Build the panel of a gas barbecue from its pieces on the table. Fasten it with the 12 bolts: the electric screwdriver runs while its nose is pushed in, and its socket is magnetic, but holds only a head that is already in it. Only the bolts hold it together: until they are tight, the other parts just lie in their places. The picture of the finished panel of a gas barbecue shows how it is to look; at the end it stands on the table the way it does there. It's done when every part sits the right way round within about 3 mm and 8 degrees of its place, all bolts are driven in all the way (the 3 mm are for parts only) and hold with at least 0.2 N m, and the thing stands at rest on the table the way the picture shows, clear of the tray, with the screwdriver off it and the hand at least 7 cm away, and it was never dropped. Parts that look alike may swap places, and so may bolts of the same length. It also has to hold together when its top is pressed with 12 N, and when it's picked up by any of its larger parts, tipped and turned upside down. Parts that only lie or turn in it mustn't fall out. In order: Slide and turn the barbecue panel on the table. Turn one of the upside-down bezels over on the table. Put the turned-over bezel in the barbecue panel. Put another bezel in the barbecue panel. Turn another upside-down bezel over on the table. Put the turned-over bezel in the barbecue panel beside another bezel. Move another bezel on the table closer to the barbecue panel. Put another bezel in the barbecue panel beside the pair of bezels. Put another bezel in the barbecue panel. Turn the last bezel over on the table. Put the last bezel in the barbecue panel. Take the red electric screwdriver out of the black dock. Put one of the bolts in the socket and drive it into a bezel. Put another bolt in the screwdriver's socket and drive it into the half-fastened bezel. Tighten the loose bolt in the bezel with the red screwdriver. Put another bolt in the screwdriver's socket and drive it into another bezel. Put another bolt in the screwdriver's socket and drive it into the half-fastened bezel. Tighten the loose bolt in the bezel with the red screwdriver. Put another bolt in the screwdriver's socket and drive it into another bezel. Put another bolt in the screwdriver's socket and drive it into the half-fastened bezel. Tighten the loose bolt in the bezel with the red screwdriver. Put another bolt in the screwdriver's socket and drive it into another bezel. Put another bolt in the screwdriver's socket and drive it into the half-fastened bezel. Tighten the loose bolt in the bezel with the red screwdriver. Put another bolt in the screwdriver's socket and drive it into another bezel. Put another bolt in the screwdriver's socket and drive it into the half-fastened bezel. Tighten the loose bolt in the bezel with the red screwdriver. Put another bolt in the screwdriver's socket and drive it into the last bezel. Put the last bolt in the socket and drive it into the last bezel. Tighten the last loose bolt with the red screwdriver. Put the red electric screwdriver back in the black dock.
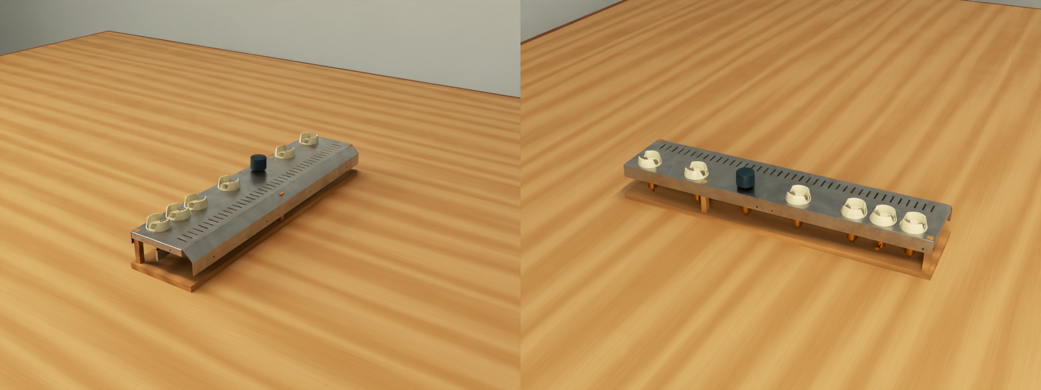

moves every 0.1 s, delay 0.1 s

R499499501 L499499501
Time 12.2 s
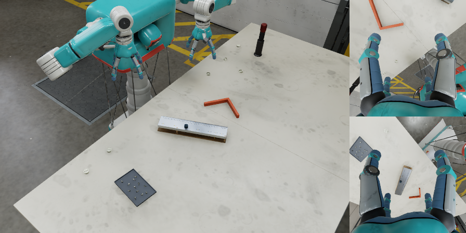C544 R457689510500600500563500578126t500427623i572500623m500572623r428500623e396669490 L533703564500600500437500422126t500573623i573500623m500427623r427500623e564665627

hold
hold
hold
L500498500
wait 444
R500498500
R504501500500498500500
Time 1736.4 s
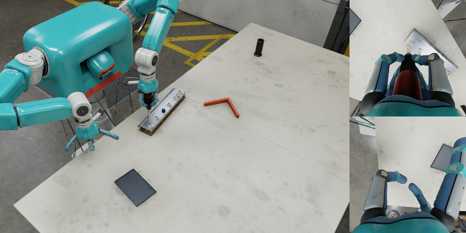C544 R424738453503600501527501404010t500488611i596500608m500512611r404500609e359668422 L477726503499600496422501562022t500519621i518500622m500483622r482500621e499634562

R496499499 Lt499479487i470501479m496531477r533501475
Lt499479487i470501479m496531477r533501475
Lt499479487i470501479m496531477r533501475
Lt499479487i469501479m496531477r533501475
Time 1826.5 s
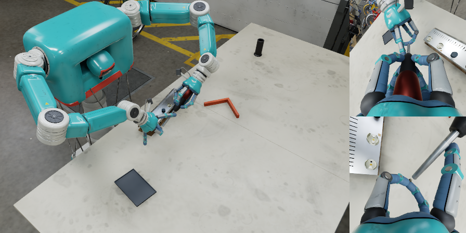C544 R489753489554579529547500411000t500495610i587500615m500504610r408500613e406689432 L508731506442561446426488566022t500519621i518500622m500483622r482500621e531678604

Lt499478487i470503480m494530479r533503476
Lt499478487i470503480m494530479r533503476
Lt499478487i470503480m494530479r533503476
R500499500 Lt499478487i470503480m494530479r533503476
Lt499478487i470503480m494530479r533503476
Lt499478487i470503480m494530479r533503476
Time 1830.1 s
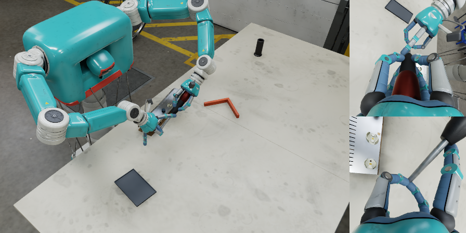C544 R489753489554579528546500411000t500495610i586500616m500504611r408500613e406688432 L507734504444563447438425477022t500519621i518500622m500483621r482500621e530667597

Lt499479487i470503479m494530478r533503476
Rt500503498 L499498500495505495500t499479487i470503479m494530478r533503477
Rm500495496 L499498500486514488500t499479487i470503479m494530478r532503477
L499498500485516487500t499479487i470503479m494530479r533503477
Ri501500499 L499498500491509492500t499479487i470503479m494530478r533503476
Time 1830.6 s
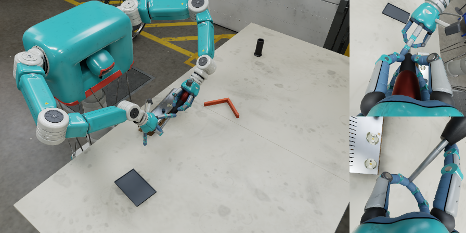C544 R489753489554579529546500411000t500495611i587500616m500504611r408500613e406688432 L507734504444563446428431494022t500519621i518500622m500483621r482500621e530669598

Lt499479487i470503479m494530478r533503476
Lt499479487i470503479m494530478r533503477
Lt499479487i470503479m494530478r533503477
Lt499479487i470503479m494530478r533503477
Lt499479487i470503479m494530478r533503476
Rt500502498m500496497 Lt499479487i470503479m494530478r533503476
Rt500501499m500499499 Lt499479487i470503479m494530478r533503477
Rt500499500m500501500 Lt499479487i470503479m494530478r533503477
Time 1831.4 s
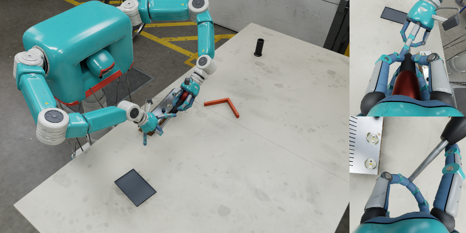C544 R489753489554579529546500411000t500495611i587500615m500504611r408500613e406688432 L507733504444563446425433500022t500519621i518500622m500483621r482500621e530670599

Rt500497500m500503500 Lt499479487i470503479m494530478r533503476
Rt500496500m500504500 Lt499479487i470503479m494530478r533503476
Rt500495500m500505500 Lt499479487i470503479m494530478r533503476
Rt500494500i505500497m500505500r498500498 Lt499479487i470503479m494530478r533503476
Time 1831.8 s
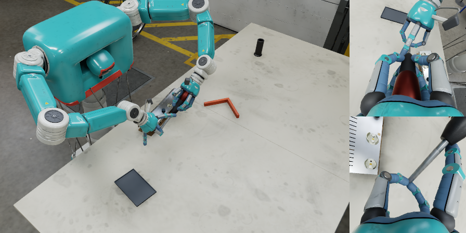C544 R489753489554579529546500411000t500493610i587500615m500507611r408500613e406688432 L507733504444563446425433501022t500519621i518500622m500483621r482500621e530670599

Rt500496501i508500495r497500497 Lt499479487i470503479m494530478r533503476
Ri506500495 Lt499479487i470503479m494530478r533503476
Ri507500495 L501497501t499479487i470503479m494530478r533503476
Rt500501500i507500494r498500498 L502495503t499479487i470503479m494530478r533503476
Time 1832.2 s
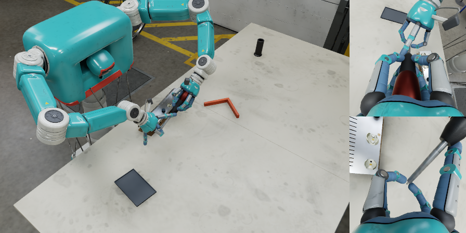C544 R489753489554579529546501411010t500488611i591500613m500511611r409500613e406688432 L507733504444563446425434501022t500519621i518500622m500483621r482500621e530670599

Rt500501500i508500493 L506492505t499479487i470503479m494530478r533503476
R499498501 L509489507t499479487i470503479m494530478r533503476e499492506
Ri506500494 L511486510t499479487i470503479m494530478r533503476
Ri502500498r496500497 L510486510t499479487i470503479m494530478r533503476
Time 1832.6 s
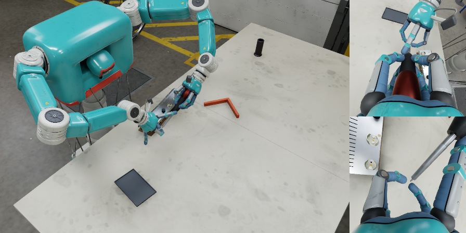C544 R489753489554579529546500411010t500488611i598500607m500512611r410500614e406689432 L510731506444563446425434501022t500519621i518500622m500483622r482500621e530669601

Ri498500502 L506490506t499479487i470503479m494530478r533503476
Lt499479487i470503479m494530478r533503476
Ri497500503r497500497 L499498501t499479487i470503479m494530478r533503476
Rr497500497 L499498501t499479487i470503479m494530478r533503476
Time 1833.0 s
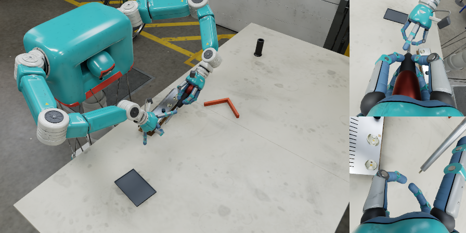C544 R489753489554579529547500411010t500488611i598500607m500512611r407500612e406689431 L512728508444563446425434501022t500519621i518500622m500483622r482500621e530667603

Rr497500497 Lt499479487i470503479m494530478r533503476
Rr498500498 Lt499479487i470503479m494530478r533503476
Lt499479487i470503479m494530478r533503476
Rr498500498 Lt499479487i470503479m494530478r533503476
Rr498500498 Lt499479487i470503479m494530478r533503476
Lt499479487i470503479m494530478r533503476
Lt499479487i470503479m494530478r533503476
